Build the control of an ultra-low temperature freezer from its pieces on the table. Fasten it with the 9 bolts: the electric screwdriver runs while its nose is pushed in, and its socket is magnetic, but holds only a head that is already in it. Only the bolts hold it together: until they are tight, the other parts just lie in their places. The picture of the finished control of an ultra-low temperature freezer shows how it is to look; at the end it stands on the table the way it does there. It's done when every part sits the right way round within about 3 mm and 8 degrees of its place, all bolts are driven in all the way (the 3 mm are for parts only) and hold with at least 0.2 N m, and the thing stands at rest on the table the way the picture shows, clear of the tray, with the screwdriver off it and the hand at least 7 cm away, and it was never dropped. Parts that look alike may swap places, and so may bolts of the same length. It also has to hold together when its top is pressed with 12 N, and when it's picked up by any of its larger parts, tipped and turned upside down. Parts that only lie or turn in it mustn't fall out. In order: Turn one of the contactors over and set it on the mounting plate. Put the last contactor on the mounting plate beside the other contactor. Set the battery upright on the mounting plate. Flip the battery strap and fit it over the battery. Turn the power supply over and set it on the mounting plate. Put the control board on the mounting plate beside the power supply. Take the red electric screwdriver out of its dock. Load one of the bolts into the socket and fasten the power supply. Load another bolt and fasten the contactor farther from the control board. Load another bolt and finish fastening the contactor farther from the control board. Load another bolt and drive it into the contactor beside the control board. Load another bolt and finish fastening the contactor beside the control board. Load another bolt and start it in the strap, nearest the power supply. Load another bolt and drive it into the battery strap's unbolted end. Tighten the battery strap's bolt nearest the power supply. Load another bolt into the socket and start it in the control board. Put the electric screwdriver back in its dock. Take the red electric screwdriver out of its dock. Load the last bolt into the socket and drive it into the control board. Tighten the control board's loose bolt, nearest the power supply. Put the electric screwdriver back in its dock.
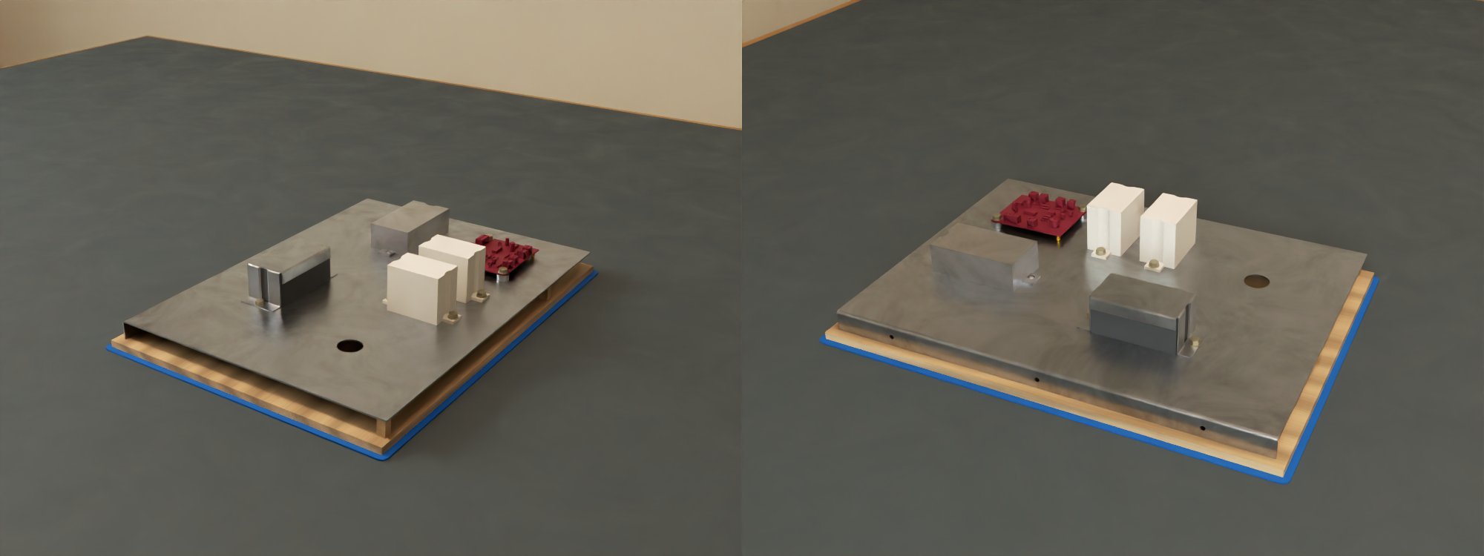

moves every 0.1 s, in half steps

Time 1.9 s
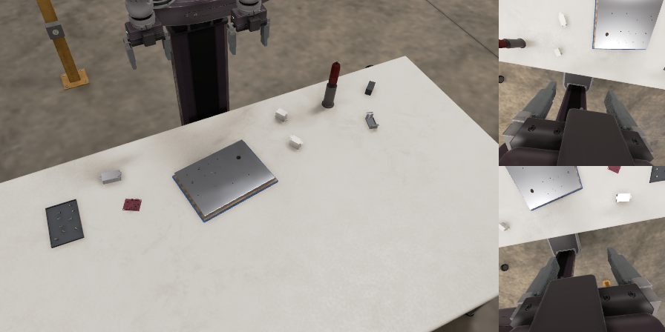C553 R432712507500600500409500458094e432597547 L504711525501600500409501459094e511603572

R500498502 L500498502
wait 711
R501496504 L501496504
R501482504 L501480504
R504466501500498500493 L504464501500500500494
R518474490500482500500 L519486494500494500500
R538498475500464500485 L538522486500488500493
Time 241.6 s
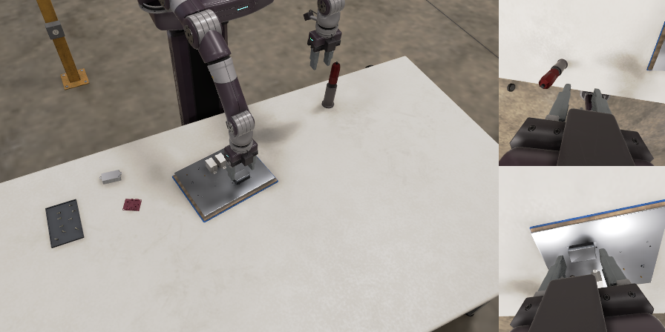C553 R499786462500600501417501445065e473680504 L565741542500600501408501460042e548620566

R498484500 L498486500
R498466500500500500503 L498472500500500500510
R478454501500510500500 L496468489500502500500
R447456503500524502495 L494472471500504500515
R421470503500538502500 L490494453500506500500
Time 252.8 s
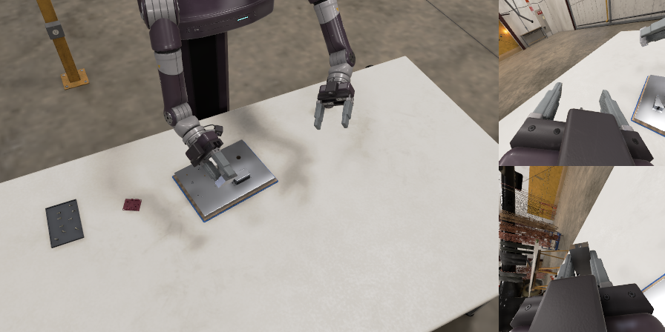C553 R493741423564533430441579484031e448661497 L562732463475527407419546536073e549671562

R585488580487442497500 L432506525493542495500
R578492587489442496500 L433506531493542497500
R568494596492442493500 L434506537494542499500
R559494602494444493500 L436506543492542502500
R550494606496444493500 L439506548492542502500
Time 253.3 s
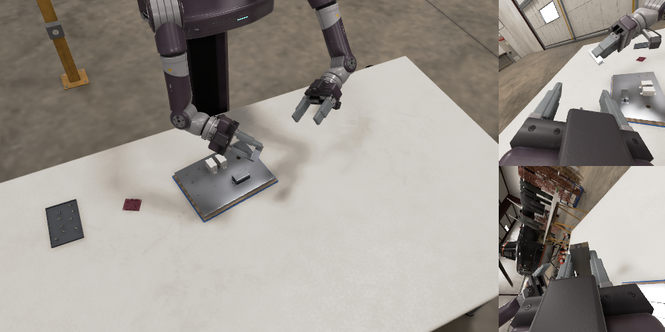C553 R513739446591525468462579451031e451664497 L544734472442522421438550560073e550675560

R540496608500442492500 L442506553493542504500
R528494611504442489500 L445504557493542508500
R519492615506444489500 L448502560494542510500
R510484612509446486500 L453496559493538514500e505532497
R503476610514448481500 L461488557492534518500
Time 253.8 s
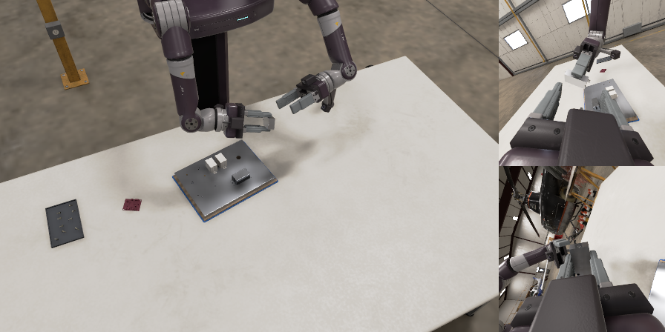C553 R521737475597516517497582443031e454668498 L531735487417513446459551576073e552680559

R500472594516456480500 L471484547492526518500
R499474570515468483500 L483486534493518516500
R497482544512480487500 L491492523496512511500
R498490519
R497496507 L497496505
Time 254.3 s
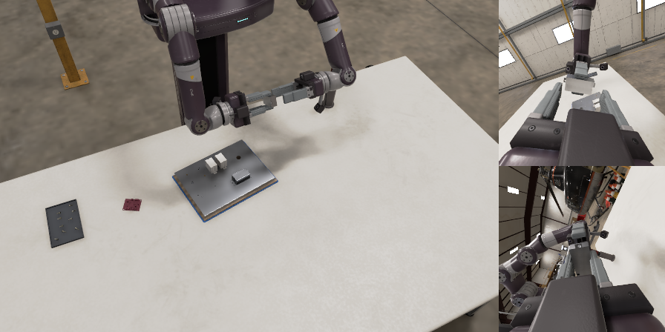C553 R521732491591500541520587454031e457671498 L527733494409500459465549580073e553684559

hold
L498498502
hold
hold
B501496500
B503487500
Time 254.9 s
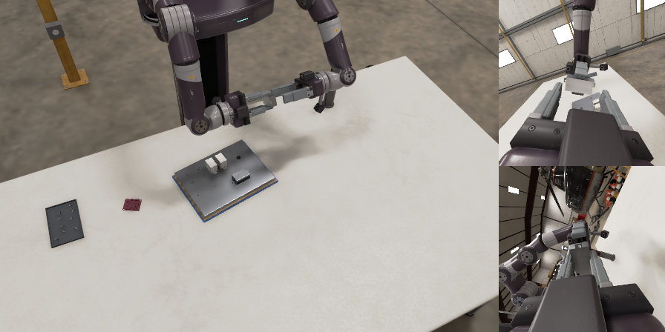C553 R521732491591500542520587454031e456671497 L527732494409500459465549579073e552684558

B505474500
B507461500
B510451500
B511444500
B512440500
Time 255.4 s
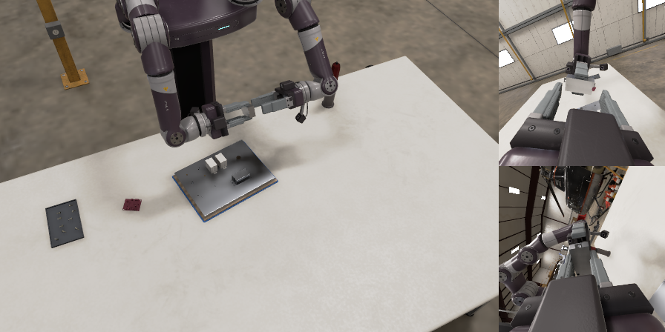C553 R503732477591500541521587455031e438672484 L508732481409500459465549580073e534684545

B512439500
B512441500
B511447500
B509455500
L503498505498500500500 B506466500
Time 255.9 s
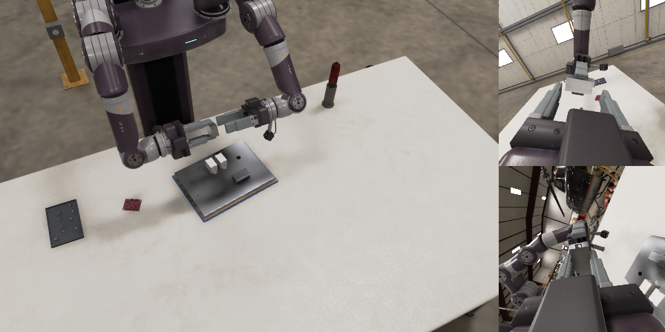C553 R477732459591500542521587455031e414671467 L483733463409501459465549580073e510684528

B504479501
hold
hold
hold
hold
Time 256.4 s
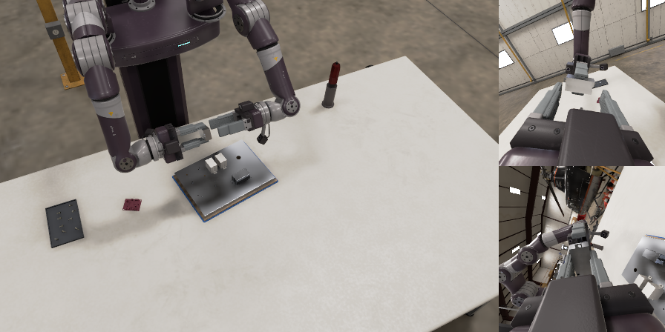C553 R475732457591501542520587454031e410671464 L480732461409500459464550579073e506684525

hold
hold
hold
hold
hold
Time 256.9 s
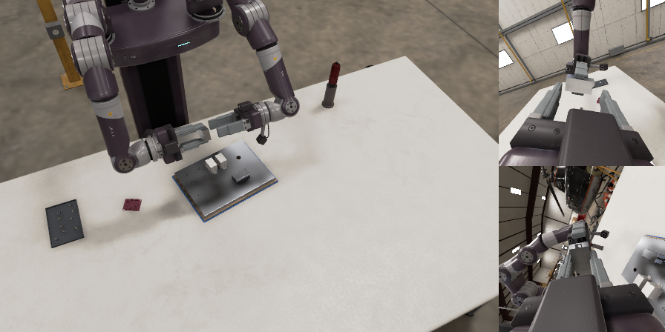C553 R474732457591500542521587455031e409671464 L480732460409500459465550579073e505684525

hold
hold
hold
hold
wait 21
L496498499
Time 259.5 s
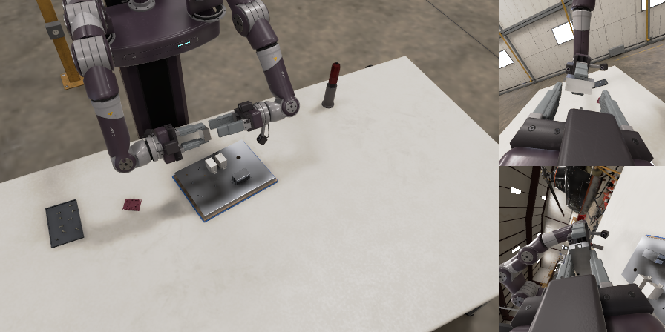C553 R474732457591500542521587455031e410671464 L480732460409500459465550579073e506684525

L486494491
L478494484
L474496485
L475498489
L478496493498498500500
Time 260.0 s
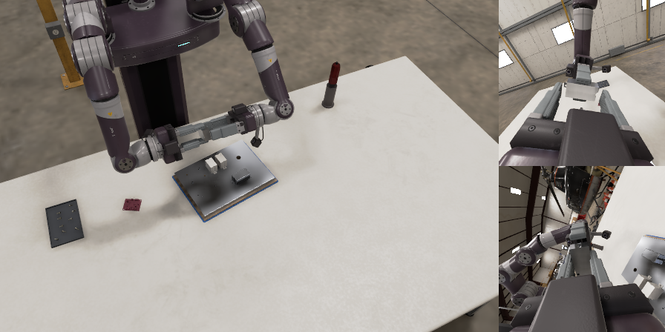C553 R474732457591500542521587455031e410671464 L474732457409500459465550579073e503684523

L482496494
hold
hold
L498500502500500500460
L498498502500500500460
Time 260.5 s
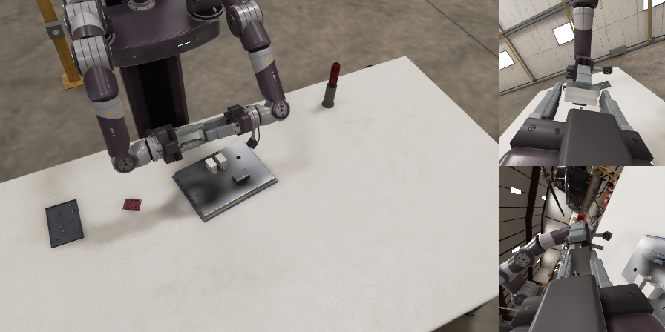C553 R474732457591500542521587455031e410671464 L472732456409500458464550579069e501683522

L498498502500500500460
L498498502500500500490
L498498502500500500490
L498498502500500500490
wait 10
R498498502500500500514
R498498502500500500513
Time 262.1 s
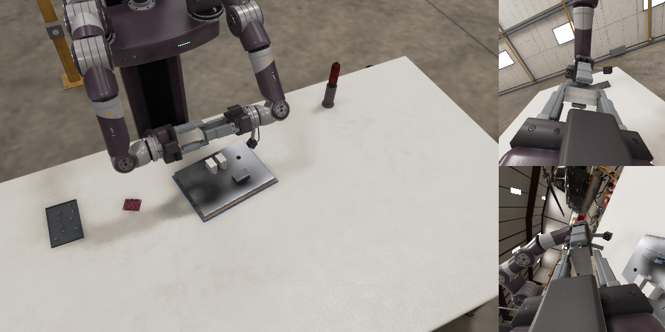C553 R474732457591500542521587455045e409671464 L472732456409500458464550579059e501683522

hold
hold
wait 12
R491498498
R475498489
R462502475494504501500
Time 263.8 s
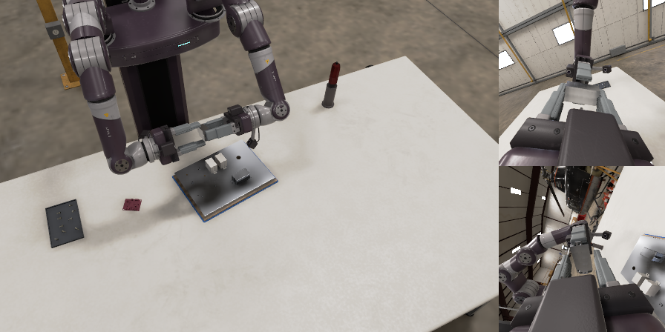C553 R471732455591501541520587454044e408672463 L472732456409500458464550579059e501683522

R457506454481514506500
R471508433470526511500
R497504413464540512500
R512500422470538511500
R508496459483522508500 Le509486486
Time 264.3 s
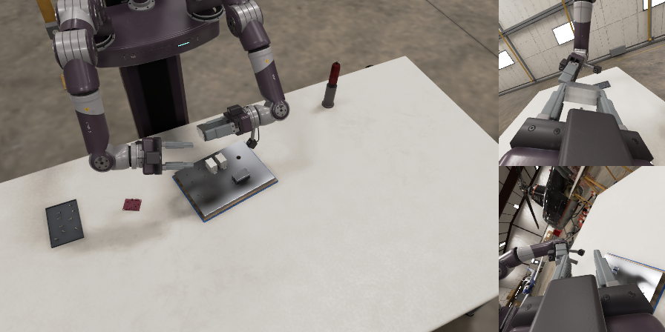C553 R467734436598516514498573432044e401666463 L472732456409500458464550579059e501683522

R502496489 Le515476474
R500500500 L500498502e517476474
Re501508504 Le515480476
Le513480477
Le514482479
